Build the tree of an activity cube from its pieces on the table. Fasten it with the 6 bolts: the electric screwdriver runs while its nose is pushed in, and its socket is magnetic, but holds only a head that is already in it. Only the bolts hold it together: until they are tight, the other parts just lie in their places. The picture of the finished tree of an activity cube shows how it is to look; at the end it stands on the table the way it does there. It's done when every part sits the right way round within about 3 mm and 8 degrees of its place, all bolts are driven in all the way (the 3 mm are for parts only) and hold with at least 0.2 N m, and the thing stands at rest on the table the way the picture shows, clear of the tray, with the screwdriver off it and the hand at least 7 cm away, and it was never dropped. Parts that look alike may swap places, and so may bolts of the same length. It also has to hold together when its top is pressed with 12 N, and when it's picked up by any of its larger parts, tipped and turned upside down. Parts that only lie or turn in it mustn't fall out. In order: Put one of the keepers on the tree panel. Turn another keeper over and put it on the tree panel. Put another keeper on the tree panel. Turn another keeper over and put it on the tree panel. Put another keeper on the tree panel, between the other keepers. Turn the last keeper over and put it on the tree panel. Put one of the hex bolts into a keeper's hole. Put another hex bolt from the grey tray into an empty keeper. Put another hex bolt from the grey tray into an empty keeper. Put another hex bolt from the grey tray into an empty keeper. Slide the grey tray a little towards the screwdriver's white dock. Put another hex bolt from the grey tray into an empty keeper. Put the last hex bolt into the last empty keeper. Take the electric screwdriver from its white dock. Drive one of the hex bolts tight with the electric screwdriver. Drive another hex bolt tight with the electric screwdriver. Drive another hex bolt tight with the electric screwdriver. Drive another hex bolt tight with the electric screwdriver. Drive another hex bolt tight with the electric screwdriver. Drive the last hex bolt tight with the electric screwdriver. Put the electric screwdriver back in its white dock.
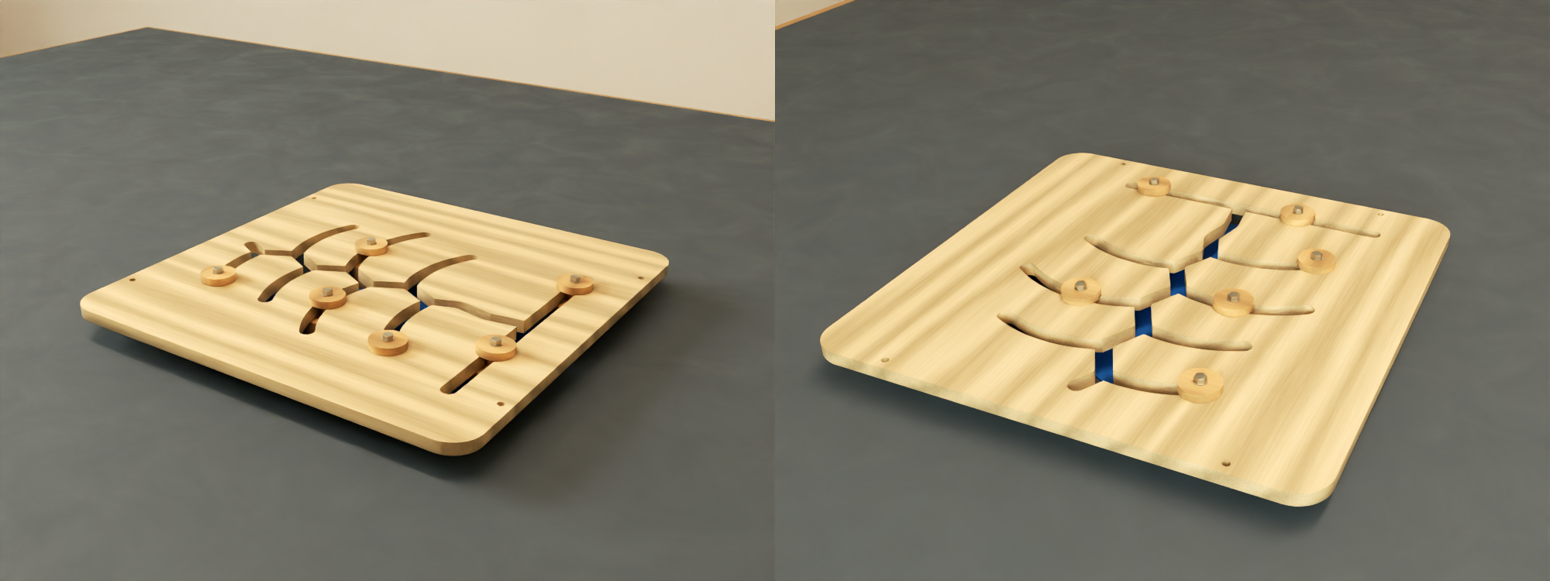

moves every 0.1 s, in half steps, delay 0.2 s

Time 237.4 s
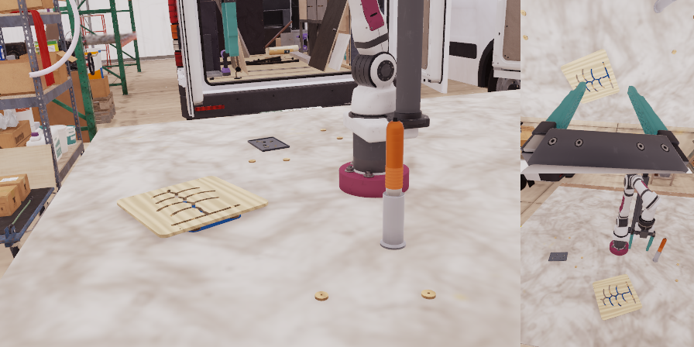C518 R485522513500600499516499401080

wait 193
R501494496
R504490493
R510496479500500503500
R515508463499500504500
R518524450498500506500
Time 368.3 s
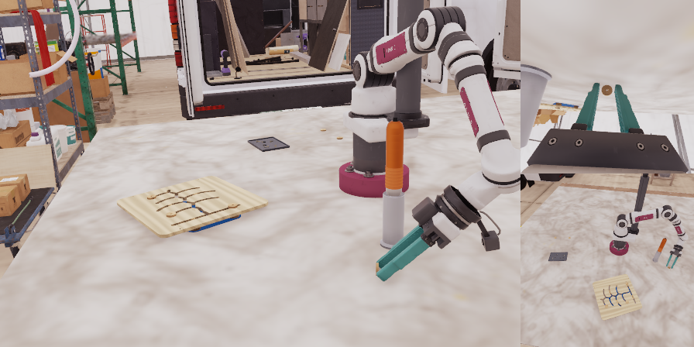C518 R545609443430570512481499402026

R500500500500500500495
hold
R500500500500500500495
hold
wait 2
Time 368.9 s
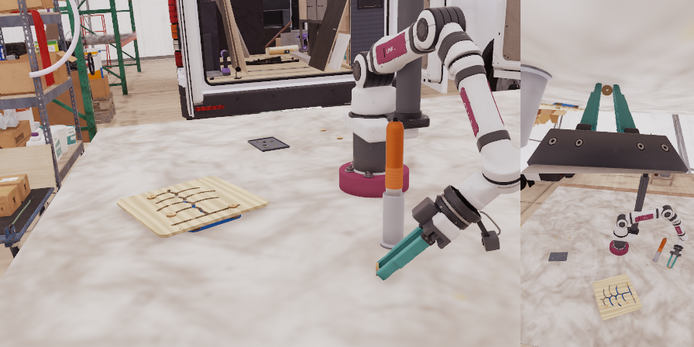C518 R545609443430570512481499402021

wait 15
R497494500
R495486503498502499500
R485480508497504495500
R473474516498506490500
R458472525497506485500
R443474533495508478500
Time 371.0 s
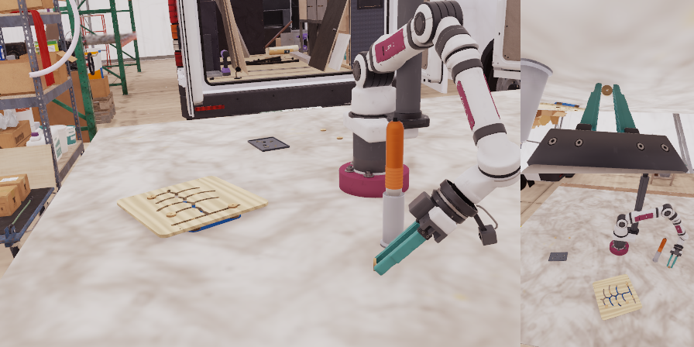C518 R542606444432573512480498402021

R432476540493512474500
R426476547493512471500
R426478553493512471500
R427482556492512469500
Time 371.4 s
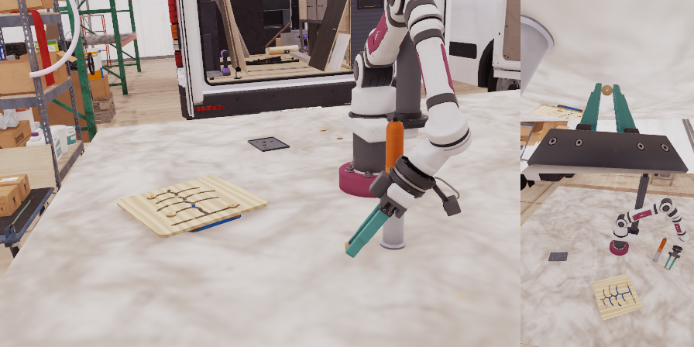C518 R529601452447584513473497404021

R427484559492512469500
R427486562490512471500
R427486562490512471500
R427488564490512471500
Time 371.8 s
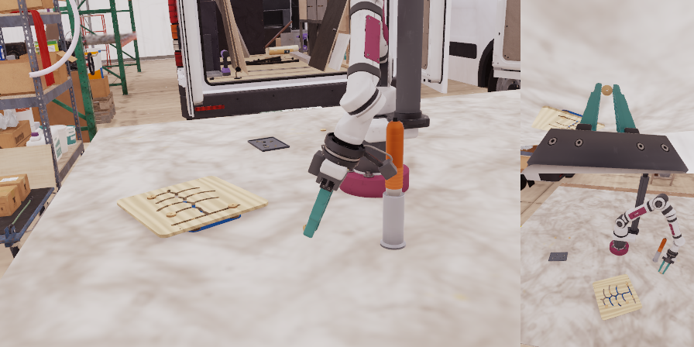C518 R513597465470595509464498407021

R428490567489512473500
R429490569489512473500
R431492570489512473500
R432494571486512473500
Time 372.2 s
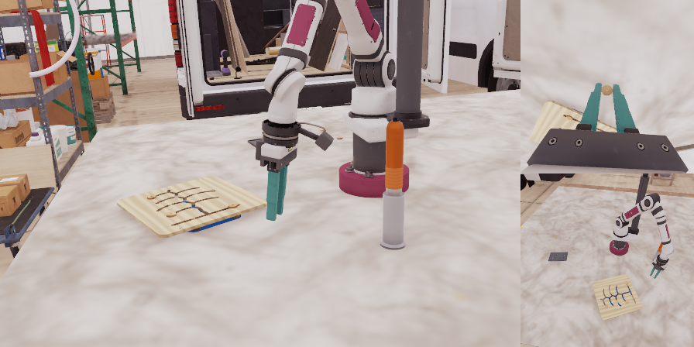C518 R498594479492600502456498410021

R435496574486512473500
R437498575486512473500
R440500575485510474500
R443500577484510473500
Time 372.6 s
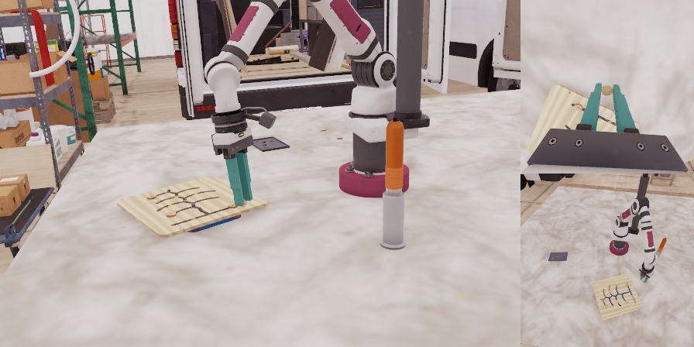C518 R483593495513599491447499415021

R447502578484512473500
R449508580484512473500
R450510581482510475500
R452510582481510476500
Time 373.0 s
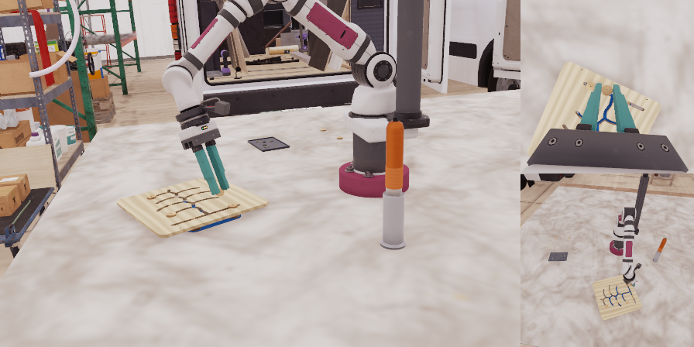C518 R471593512532592476440499420021

R456512578482512477500
R462514570484510479500
R471518559486508483500
R476520547489506485500
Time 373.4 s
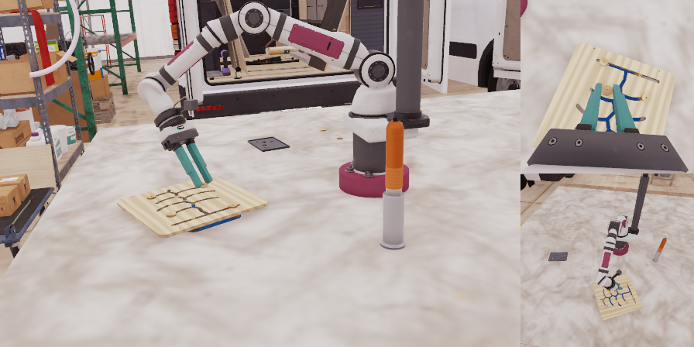C518 R461595529545580460434500425021

R483520536492504491500
R491520524495504493500
R494518513
R498516506498500499500
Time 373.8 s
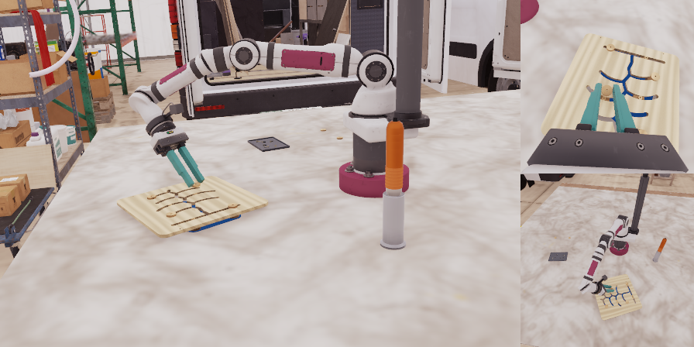C518 R456598539550572452431500428021

R499510502498500499500
hold
hold
hold
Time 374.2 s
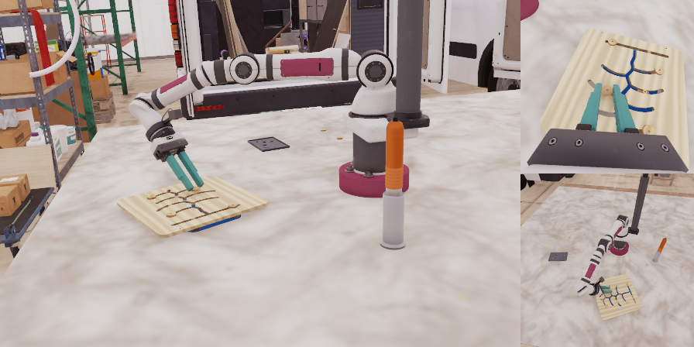C518 R456601540551571451430500429021

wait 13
R500502500
R500504500
R500504500
R500504500
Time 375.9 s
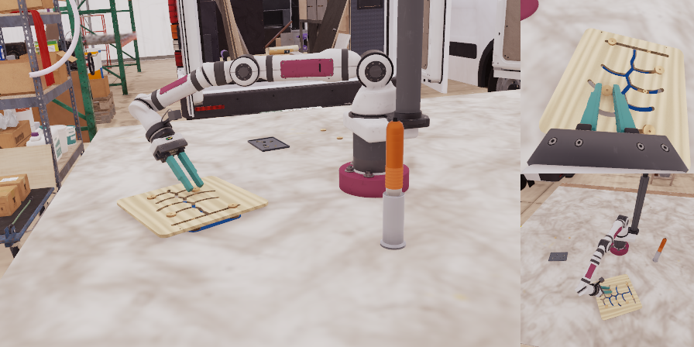C518 R456602540551571451430501429021

R500506500
hold
R500502500
R500504500
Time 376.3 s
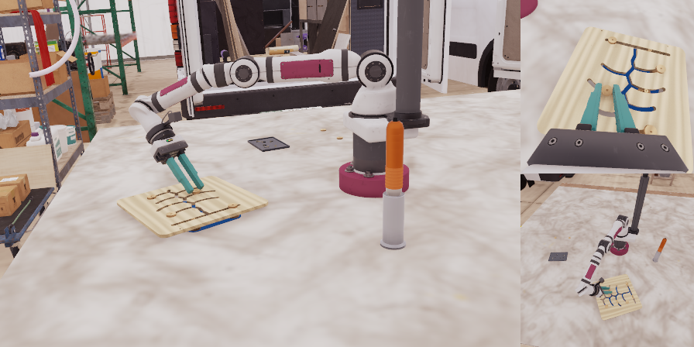C518 R456603540551571451430501429021

R500504500
R500506500
R500506500
R500500500
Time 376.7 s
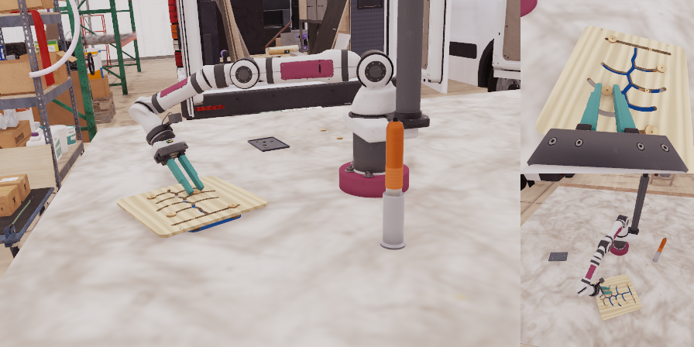C518 R456603540551571451430501429021

hold
hold
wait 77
R500500500500500500515
R500500500500500500511
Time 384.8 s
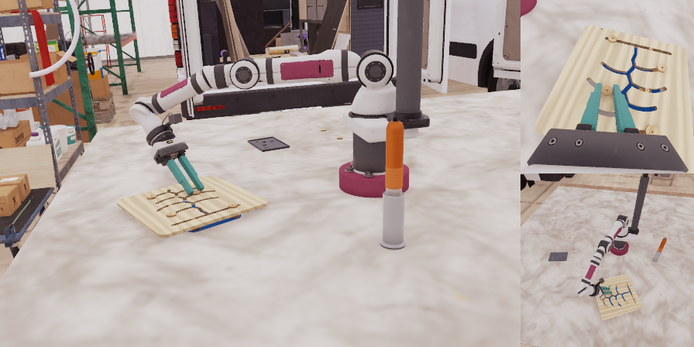C518 R456603540551571451430501429021

hold
hold
R500498500
R502494501500502500500
R505488507
